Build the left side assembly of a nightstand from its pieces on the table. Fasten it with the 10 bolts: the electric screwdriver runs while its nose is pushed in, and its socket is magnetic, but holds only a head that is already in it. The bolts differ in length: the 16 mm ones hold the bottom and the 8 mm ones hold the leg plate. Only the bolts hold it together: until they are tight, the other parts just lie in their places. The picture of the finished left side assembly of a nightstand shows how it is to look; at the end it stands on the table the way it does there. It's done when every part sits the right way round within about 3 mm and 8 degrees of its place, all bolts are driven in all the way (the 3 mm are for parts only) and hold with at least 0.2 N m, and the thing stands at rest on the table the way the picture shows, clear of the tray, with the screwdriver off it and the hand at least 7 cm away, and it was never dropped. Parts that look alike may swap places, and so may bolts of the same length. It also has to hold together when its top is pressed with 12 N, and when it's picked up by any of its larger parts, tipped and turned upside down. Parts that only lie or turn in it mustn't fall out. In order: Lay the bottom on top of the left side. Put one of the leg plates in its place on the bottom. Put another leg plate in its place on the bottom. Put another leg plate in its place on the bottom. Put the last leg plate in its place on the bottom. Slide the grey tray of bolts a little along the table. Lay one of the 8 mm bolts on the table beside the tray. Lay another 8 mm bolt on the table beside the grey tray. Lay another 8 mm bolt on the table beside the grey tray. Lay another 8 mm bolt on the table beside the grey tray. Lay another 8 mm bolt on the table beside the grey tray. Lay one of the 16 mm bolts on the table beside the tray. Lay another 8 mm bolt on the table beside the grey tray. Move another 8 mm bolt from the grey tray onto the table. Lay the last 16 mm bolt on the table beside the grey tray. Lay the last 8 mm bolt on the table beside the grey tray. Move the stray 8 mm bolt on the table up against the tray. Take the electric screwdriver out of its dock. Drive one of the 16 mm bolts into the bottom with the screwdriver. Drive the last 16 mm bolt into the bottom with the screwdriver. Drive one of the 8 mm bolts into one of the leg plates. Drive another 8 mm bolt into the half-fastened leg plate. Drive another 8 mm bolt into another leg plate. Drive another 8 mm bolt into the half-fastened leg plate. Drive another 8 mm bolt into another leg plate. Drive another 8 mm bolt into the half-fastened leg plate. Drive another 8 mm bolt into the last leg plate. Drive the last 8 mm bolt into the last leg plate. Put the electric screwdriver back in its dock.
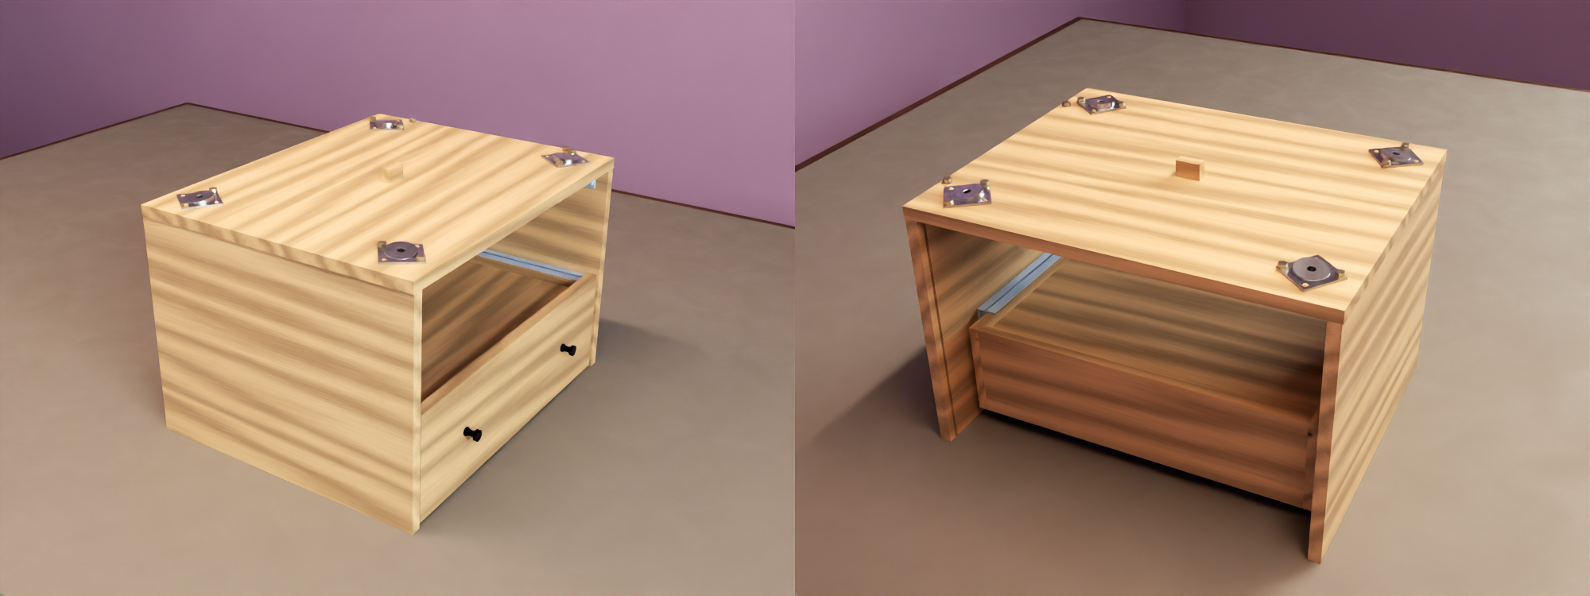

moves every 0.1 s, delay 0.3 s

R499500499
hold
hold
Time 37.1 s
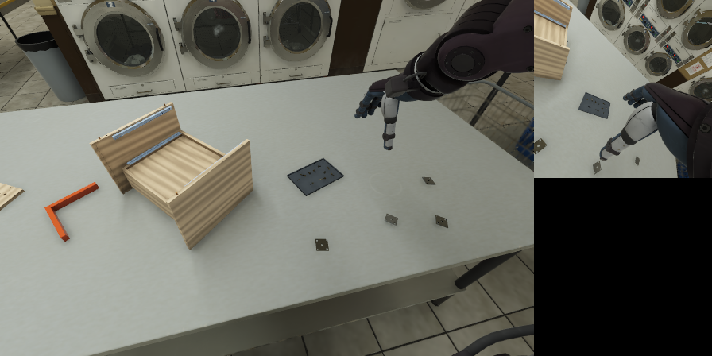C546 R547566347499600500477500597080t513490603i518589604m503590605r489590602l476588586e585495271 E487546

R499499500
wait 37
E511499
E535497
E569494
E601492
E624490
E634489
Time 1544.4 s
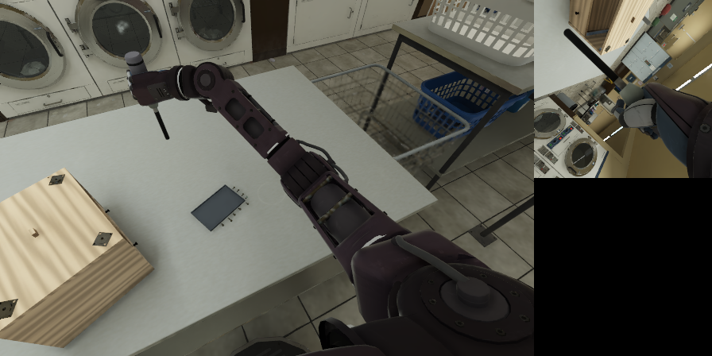C551 R428574380435509575426515434000t530553586i517529560m505528560r493524556l482524555e519586320 E474551

hold
hold
Rm499508487r499510488
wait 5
Rr499510487
hold
hold
hold
Rm500508487
hold
Ri501510485
hold
hold
hold
Rt498502499r498510487
Rt498503499
Rm501509487r499510486
hold
Rt498503498
Rt498504498
hold
hold
Rt497504497m500508487
hold
hold
Rt498504498m499509487
Rt498504498
hold
Ri502509485
Rt498505497
hold
Rt499502499
Rt500501500
Rm500509488e506495504
Re512489508
Re515485511
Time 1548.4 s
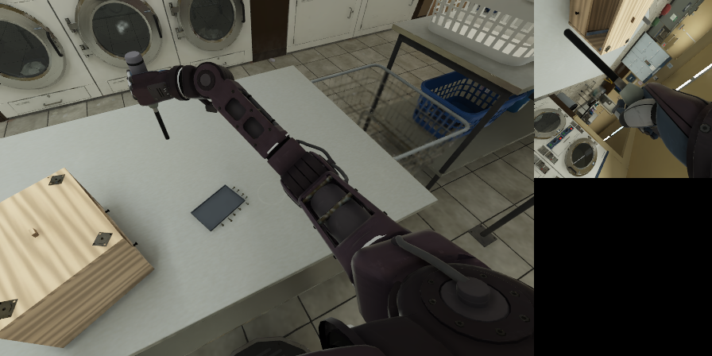C551 R428574380435509575426515434000t529554586i516529560m504528560r493525557l482524555e519586320 E474551

Re515482511
Re514482510
Re512482509
Rr499510486
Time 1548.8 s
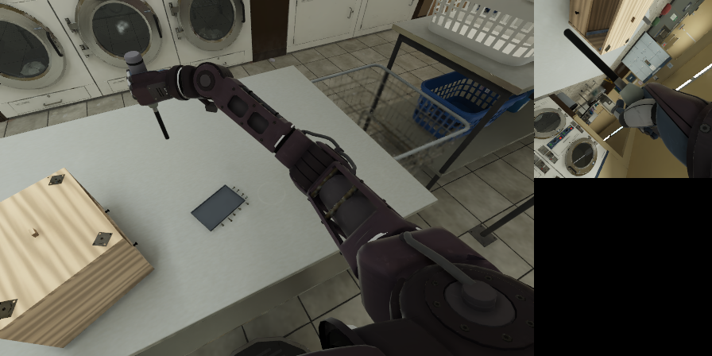C551 R428574380435509575426515434000t530553587i516529560m504528560r493525557l482524555e523583323 E474551

hold
hold
Rm501508487
hold
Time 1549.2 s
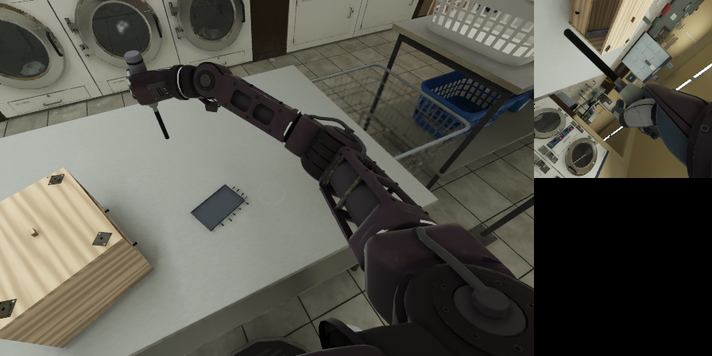C551 R428574380435509575426515434000t530553587i516529560m504528560r493525557l482524555e527576326 E474551

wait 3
R501503494493501499500m500509488e505495502
R504510486482503497500
R506515480474505496500
R506517478470505495500
R504517479469505495500m499509488
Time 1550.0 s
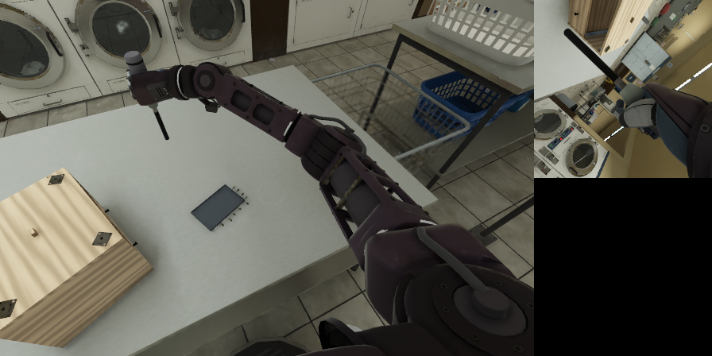C551 R428575379435512575426513434000t530553587i516529560m505528560r493525557l482524555e528576326 E474551

R504517480470506495500
R505518480470506495500
R506519481470505495500
R507519481470506495500i502509486m500508487
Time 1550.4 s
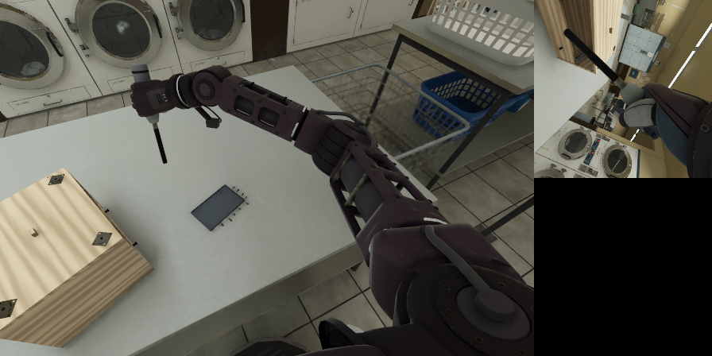C551 R431583371442545568421492439000t530553587i516529560m505528560r493525557l482524555e532574327 E474551

R508518481471508494500
R510518480472510493500
R511518480474512492500e508499500
R512518480474513491500r499511488
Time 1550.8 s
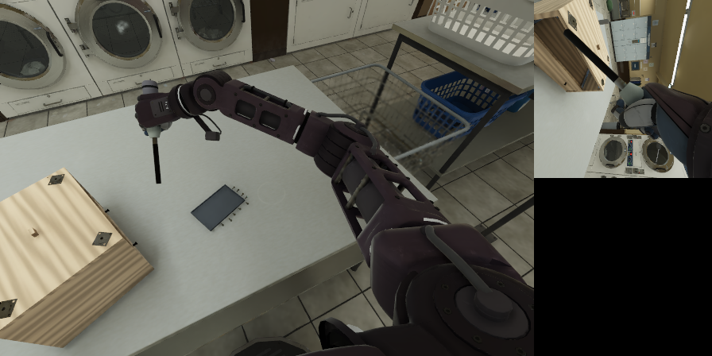C551 R434593362452574546415474453000t530553587i517530560m504528560r493524555l482524555e533575327 E474551

R513518481474514491500
R514520481474514491500r499511489
R514520481475514491500
R514519481475514491500
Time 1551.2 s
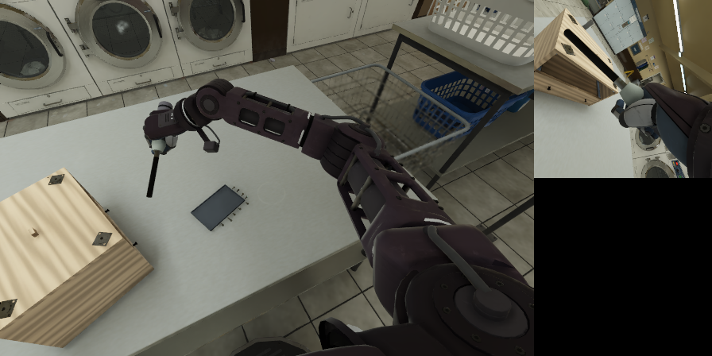C551 R439601354466592520407470480000t530553587i517530560m504528560r493524555l482524555e536575327 E474551

R514519481474514491500r498511489
R514520482475515490500
R515520484477517489500r498511490
R516519484479518488500e511502498
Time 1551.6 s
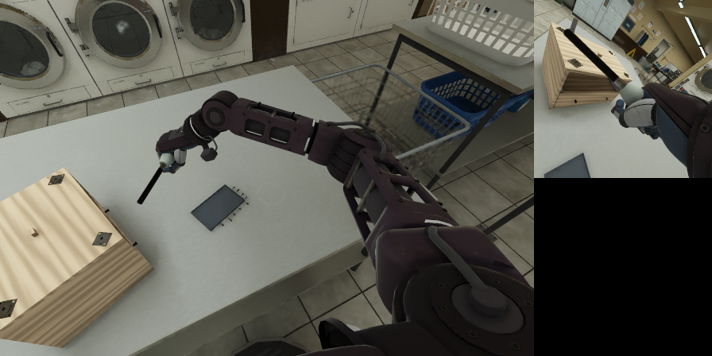C551 R445610345480597490402481510000t530553587i517530560m504528560r493524555l482524555e539577326 E474551

R517519484481520488500i501509485
R517519485482520487500
R518519486481520487500
R517520485481520487500
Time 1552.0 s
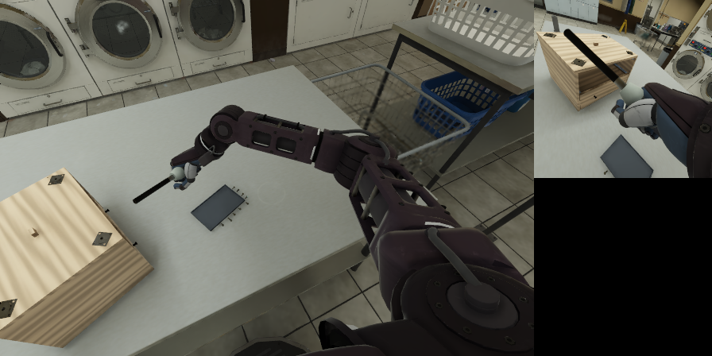C551 R452618337488591461407503536000t530553587i517530560m504528560r492524556l482524555e542580324 E474551

R517520486481520487500m501508487
R518521485481520487500
R519521485482520487500i502509485r499512490
R520522485483520486500l500510484
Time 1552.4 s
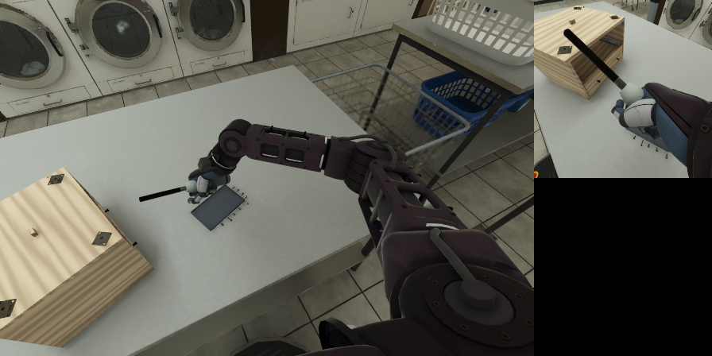C551 R460627331489579440424532557000t530553587i516530560m504528560r492524556l482524555e546582323 E474551

R519520486485521486500m500508487
R520519487488522485500e512501495
R522519487489523483500
R523519487489523483500r499512490
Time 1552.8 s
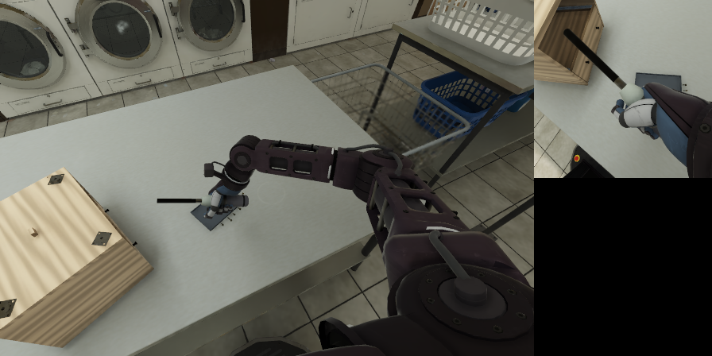C551 R467635325482563425452561563000t530553587i517530560m505528560r493524556l482524555e550585320 E474551

R523519487490523483500
R522518488490523483500
R522518488489523483500
R522519488489522483500e508501495
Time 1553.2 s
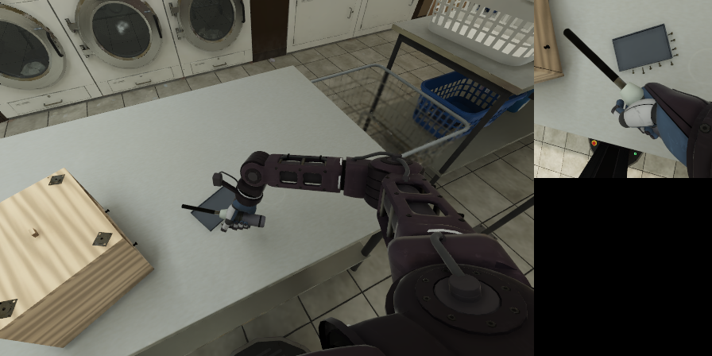C551 R476644320470555422489579560000t530553587i517530560m505528560r493524556l483524555e555586318 E474551

R522519488490522483500e506497499
R518518490491520485500
R511516495494514489500
R503514499496508494500m499508487r498512491
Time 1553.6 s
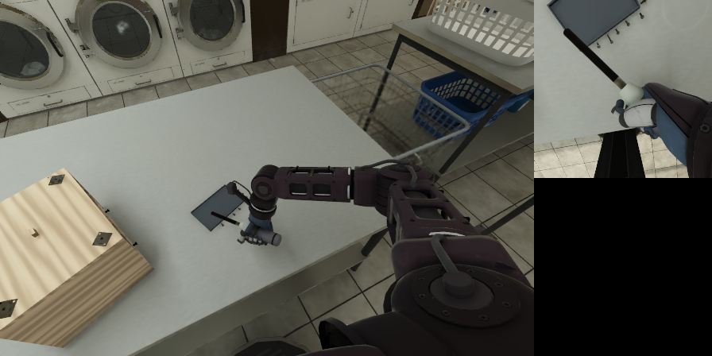C551 R485653316457551426527586544000t530553587i517530560m505528560r493524556l483524555e559588316 E474551

R496513504
R494509505
Rl499509484
R499500500i501509484
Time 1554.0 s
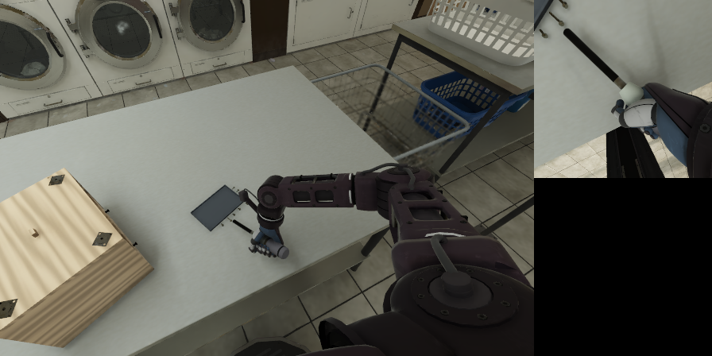C551 R490660314449551431549583526000t530553587i517530560m505529560r493525556l483524555e559589315 E474551

Rr499511490
R500499499501500499500m500508486
hold
hold
